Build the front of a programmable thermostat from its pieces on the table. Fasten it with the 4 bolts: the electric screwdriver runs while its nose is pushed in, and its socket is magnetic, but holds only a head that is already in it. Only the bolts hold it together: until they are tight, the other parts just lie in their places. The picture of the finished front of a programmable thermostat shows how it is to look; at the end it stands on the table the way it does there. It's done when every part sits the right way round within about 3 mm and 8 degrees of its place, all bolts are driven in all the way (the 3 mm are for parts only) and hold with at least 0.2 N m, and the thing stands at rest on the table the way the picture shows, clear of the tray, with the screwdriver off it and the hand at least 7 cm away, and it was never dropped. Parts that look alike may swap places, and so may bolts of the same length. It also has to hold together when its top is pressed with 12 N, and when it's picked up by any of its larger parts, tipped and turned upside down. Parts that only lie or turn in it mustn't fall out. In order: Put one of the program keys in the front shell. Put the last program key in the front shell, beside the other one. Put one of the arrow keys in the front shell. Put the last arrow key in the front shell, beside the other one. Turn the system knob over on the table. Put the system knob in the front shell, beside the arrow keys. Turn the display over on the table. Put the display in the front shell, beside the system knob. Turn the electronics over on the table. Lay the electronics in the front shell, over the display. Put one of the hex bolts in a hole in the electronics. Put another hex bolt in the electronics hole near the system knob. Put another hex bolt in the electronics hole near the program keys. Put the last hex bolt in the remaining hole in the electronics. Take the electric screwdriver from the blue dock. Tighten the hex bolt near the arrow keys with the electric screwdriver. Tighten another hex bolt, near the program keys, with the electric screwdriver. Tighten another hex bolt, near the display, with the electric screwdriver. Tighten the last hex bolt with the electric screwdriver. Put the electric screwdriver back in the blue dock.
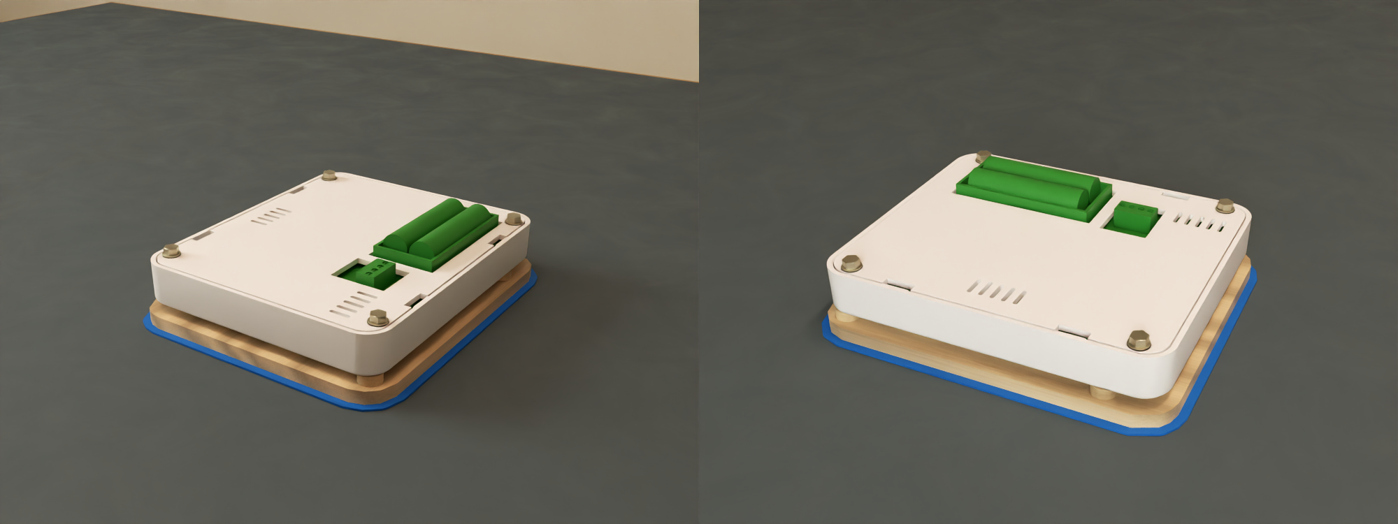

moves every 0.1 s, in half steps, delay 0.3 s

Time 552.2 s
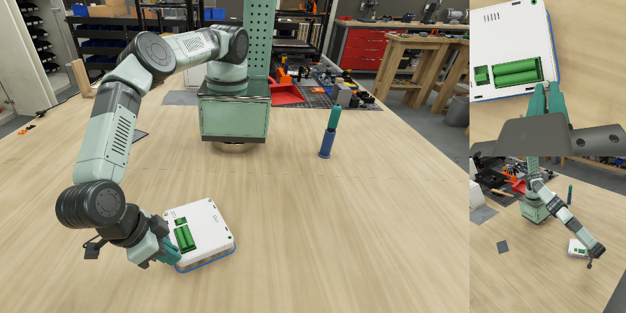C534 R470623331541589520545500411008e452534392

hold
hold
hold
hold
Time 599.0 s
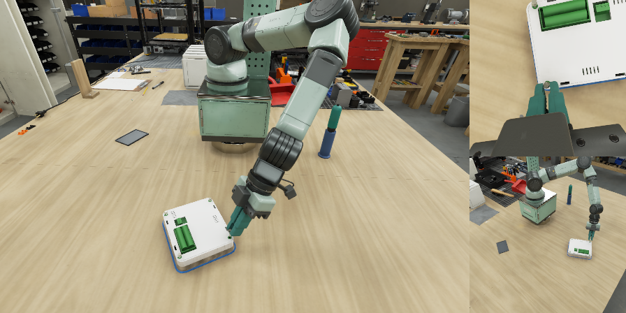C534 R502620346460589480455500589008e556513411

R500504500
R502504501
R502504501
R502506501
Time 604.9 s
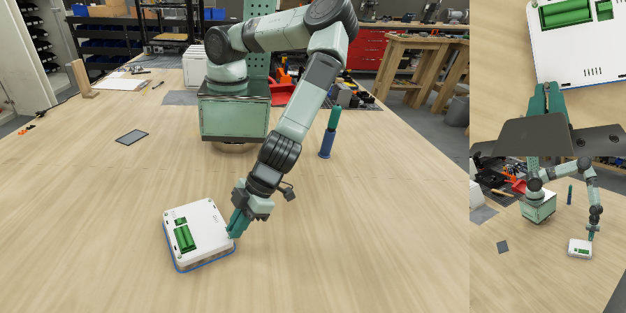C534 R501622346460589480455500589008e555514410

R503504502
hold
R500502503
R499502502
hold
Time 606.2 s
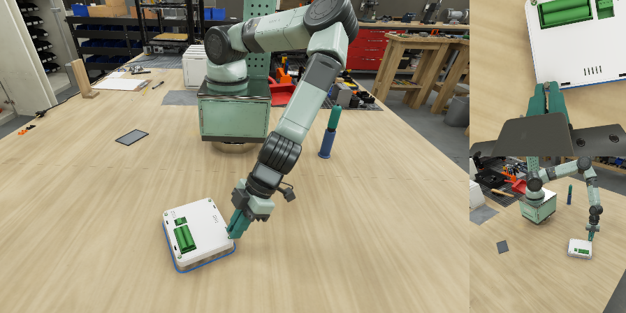C534 R502622346460590480455500589008e555514410

hold
hold
hold
hold
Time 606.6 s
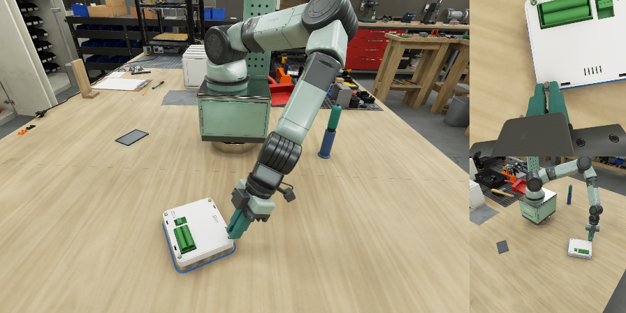C534 R502622346460590480455500589008e554513409

R498500499
R500504500
hold
hold
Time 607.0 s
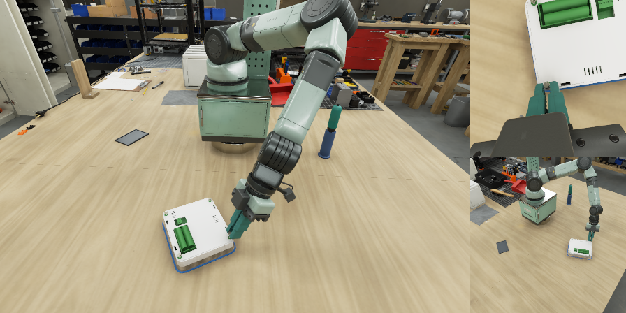C534 R502622346460590480455500589008e553512409

hold
hold
hold
hold
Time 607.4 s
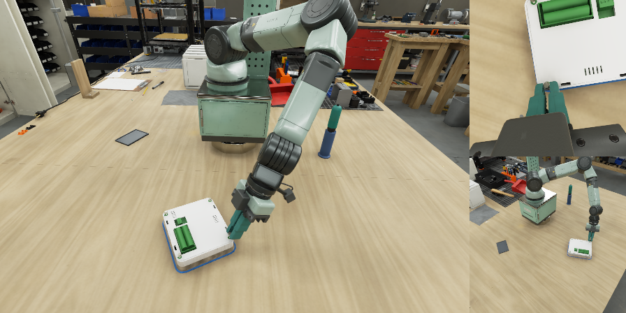C534 R502623346460589480455500589008e553513409

hold
hold
hold
R500500500500500500507
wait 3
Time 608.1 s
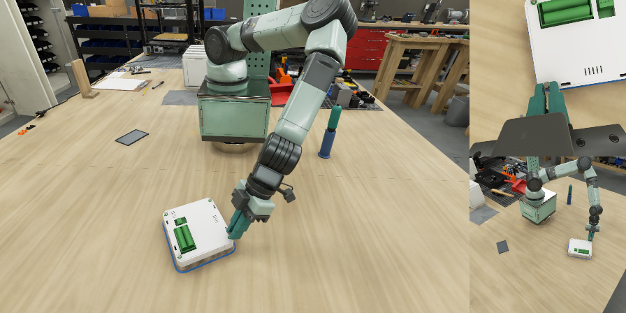C534 R502623346460589480455500589008e553513409

hold
hold
hold
hold
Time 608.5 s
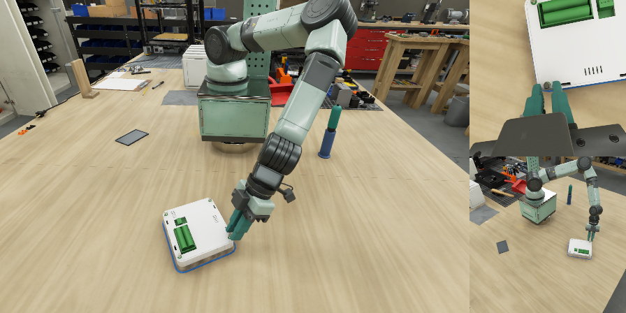C534 R502623346460589480455500589015e553513409

hold
hold
hold
hold
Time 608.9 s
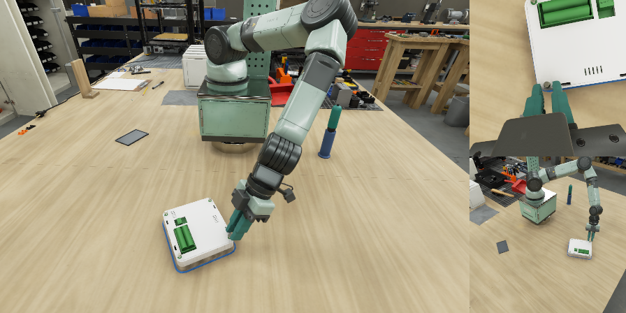C534 R502623346460589480455500589015e553513409

hold
hold
hold
hold
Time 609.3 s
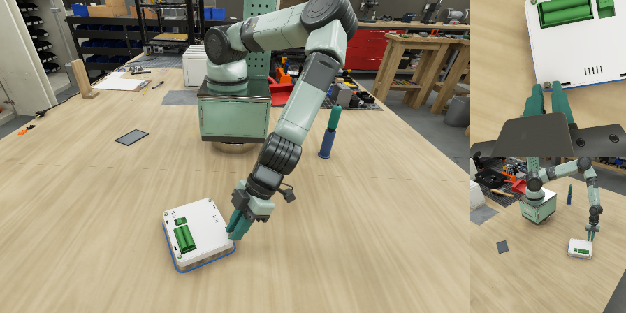C534 R502623346460589480455500589015e553513409

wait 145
R502496501
R505490504
R507486503
R507486503
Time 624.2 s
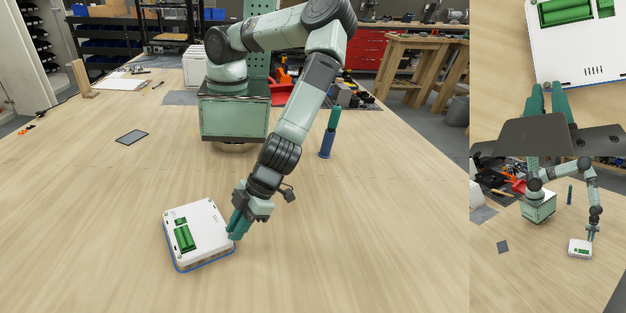C534 R502623346460589480455500589015e553513409

R506476502
R504460501500498500540
R507442503500494500540
R511428509501490498540
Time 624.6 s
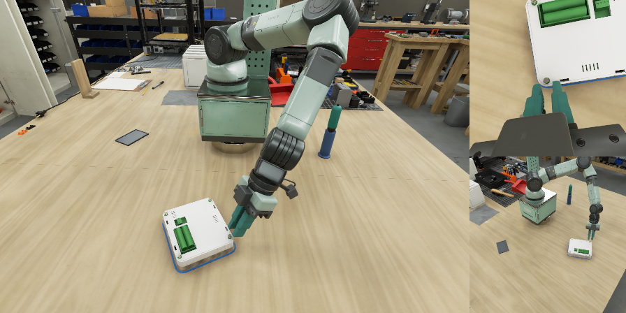C534 R503620347460589480455500589015e554511410

R528424522502480497530
R548428536504468495500
R565444550504456495500
R575464557507448495500
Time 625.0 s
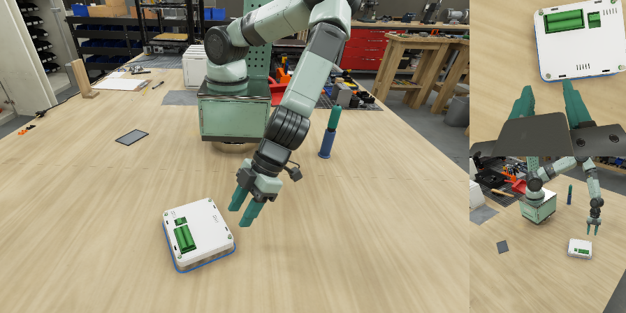C534 R505607348462590478450501587049e554501415

R583476566508442493500
R589478571508438493500
R589478571508440496500
R589476574510440497500
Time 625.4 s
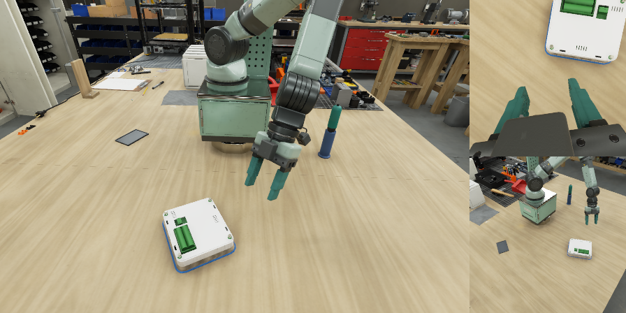C534 R519596359475592470424500565058e550483427

R591476575511436496500
R587478574511436499500
R586480572511436499500
R586482572512434502500
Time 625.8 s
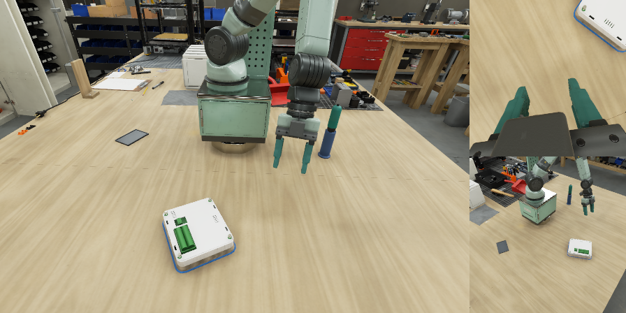C534 R539591375492594468403500524058e543469438

R583480572512434502500
R584480575510432503500
R578478578512430504500
R572478583511428506500
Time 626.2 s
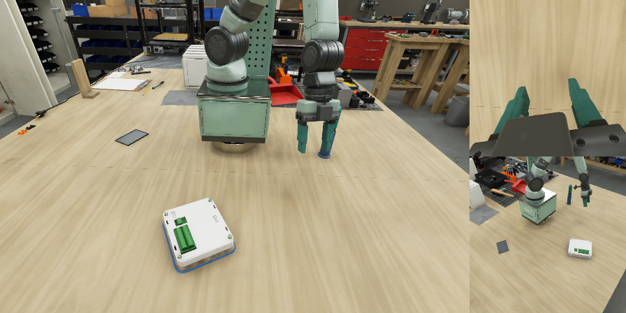C534 R557587391506597475403500476058e536462445

R562478586509428507500
R559476593508428509500
R551476597508428509500
R544474599507428511500
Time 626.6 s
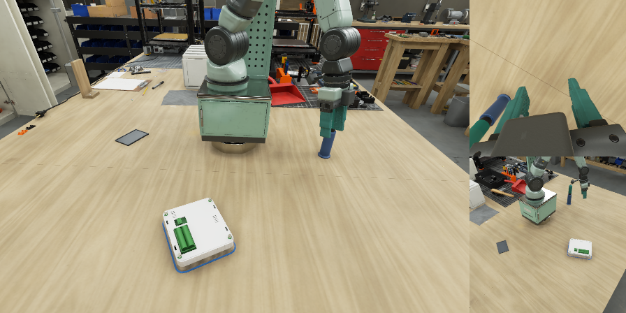C534 R573582408512598487428500431058e533459448

R537476604504426511500
R532482605504428511500
R526486595503434510500e504500511
R521492583500442510500e507502501
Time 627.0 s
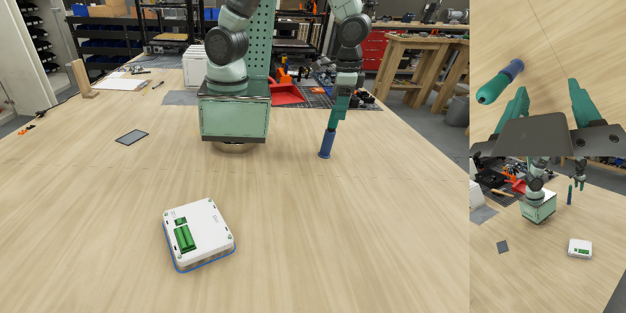C534 R583577429508600498474500403058e531457453

R516502564499456507500
R512512540499472504500
R506514518500486503500
R502508507
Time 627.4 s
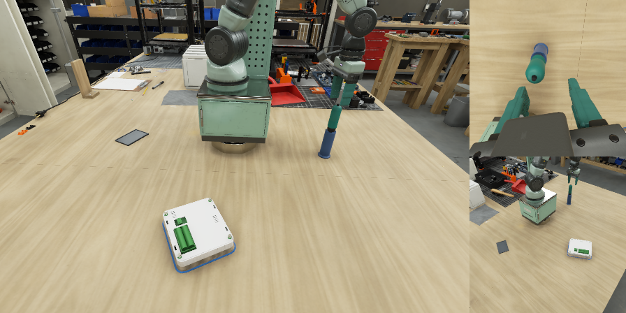C534 R588574448501600500521500402058e532456456

hold
R500500500
hold
hold
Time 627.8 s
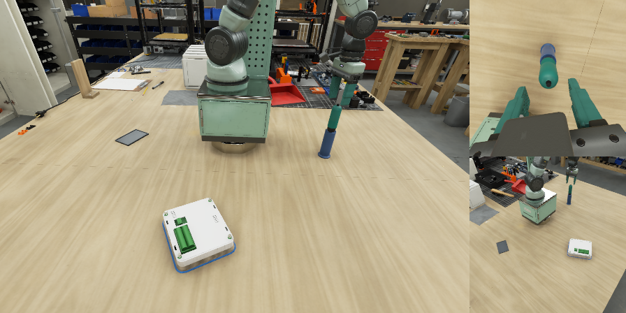C534 R590576452499600500530501404058e535458456

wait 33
R503514500
R505534497500500497500
R504548498
R501552498500500500500
R501556498
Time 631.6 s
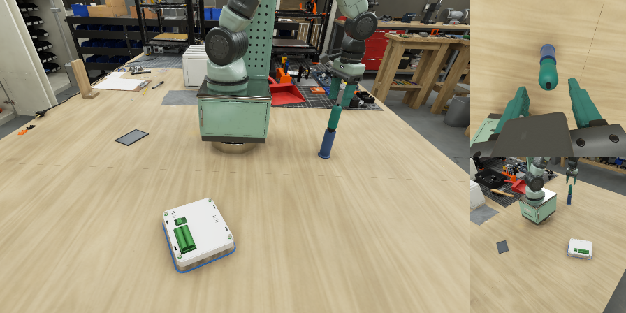C534 R590578451500600501529501404058e536458456

R501556498
R500550500
R500540500
R500526500
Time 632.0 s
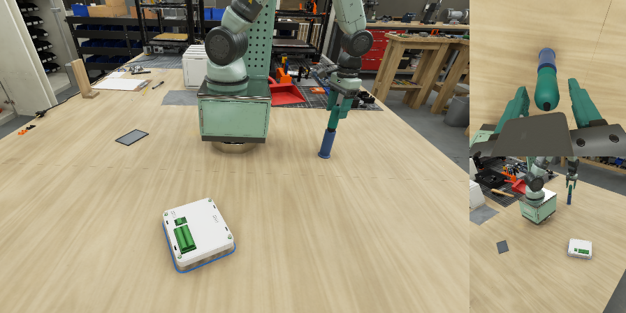C534 R590590451500600501530501404058e543463454

hold
hold
R500500500500500500460
R500500500500500500460
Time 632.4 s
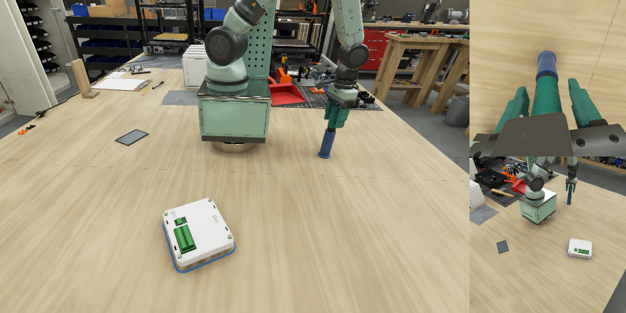C534 R590597451500600500530501404058e549468453

R500500500500500500460
R500500500500500500460
R500500500500500500463
hold
R501498498
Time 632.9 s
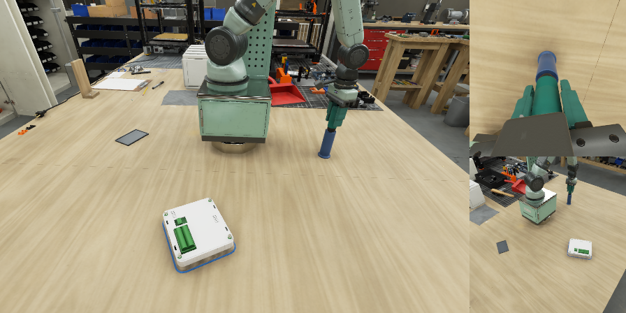C534 R590597451500600501530501404033e549468453

R500486500
R500468500
R499446502
R499434502
R500424500
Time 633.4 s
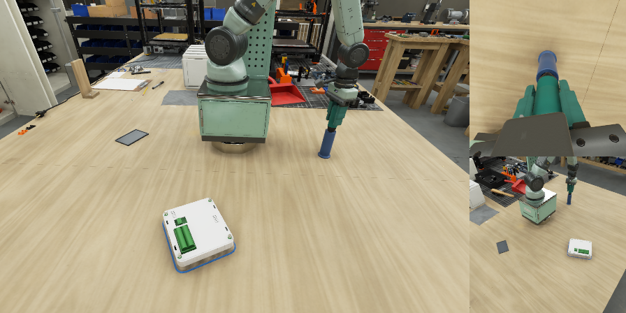C534 R590596451500600501529501404033e549468453

R500424497
R501426496
R500430500
R500446500
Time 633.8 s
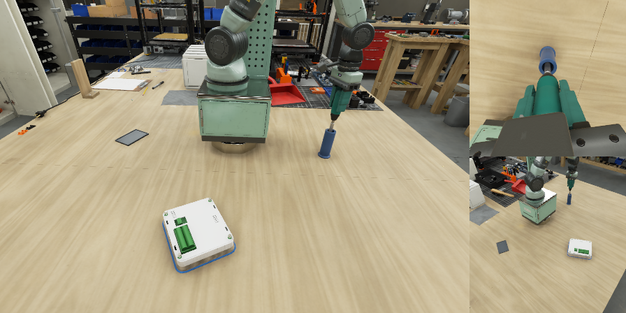C534 R590582451500600500529500404033e540461455

R500458500
R500476500
hold
R500498500
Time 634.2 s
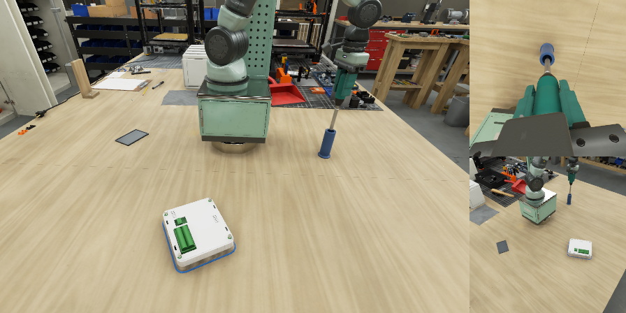C534 R590569451500600500530500404033e531456457

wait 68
R496500492500502500500
R483500476500508500500
R468502457500516500500
R456504439500524500500
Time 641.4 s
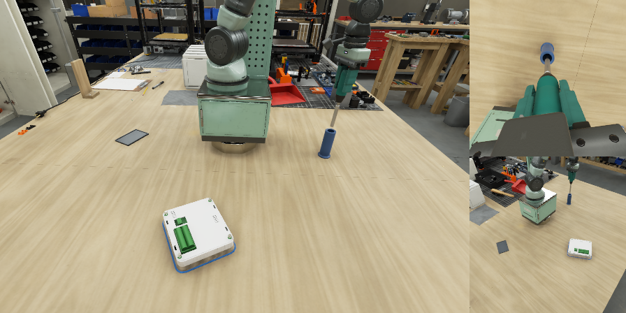C534 R590567451500600501530501404033e529455458

R448506428500528500500
R440508418500532500500
R435510415500534500500
R432510412500534500500
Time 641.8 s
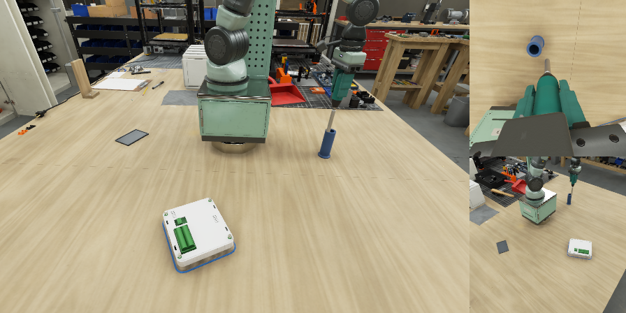C534 R583568441500600501516501401033e526454456

R428508414499534502500
R427506418499534502500
R426506423500534500500
R422506425500534500500
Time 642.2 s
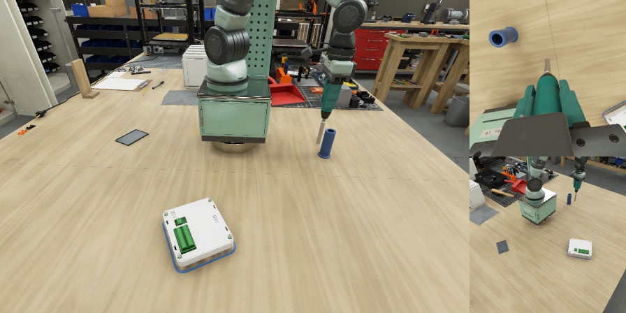C534 R569570423500600501492501400033e520453452

R418508427499536502500
R414508431499536502500
R409508438500536500500
R408508445500534500500
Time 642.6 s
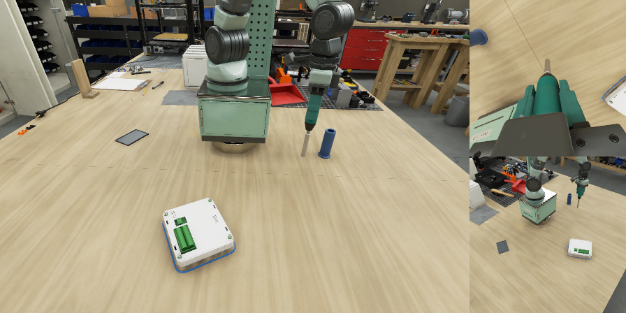C534 R553572406500600501467501406033e516453447

R403510448500534500500
R399510453499534502500
R397508456499536502500
R396508460500536500500
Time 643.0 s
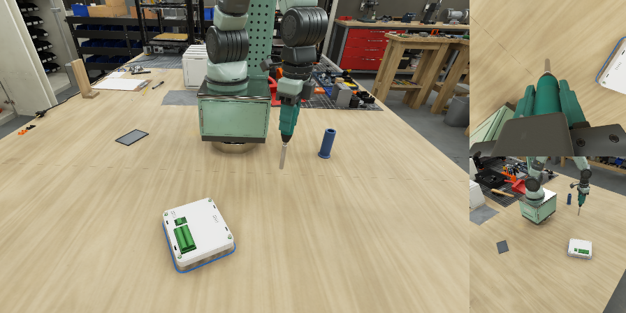C534 R534574393501600501444501417033e511453442

R395508462500534500500
R397506466500534500500
R400504468499532502500
R409504473499530502500
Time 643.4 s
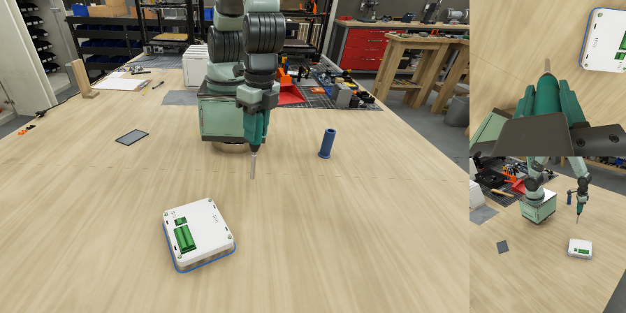C534 R512576384501600501424501435033e504455436

R421504478500526500500
R443502485500518500500
R462502490500512500500
hold
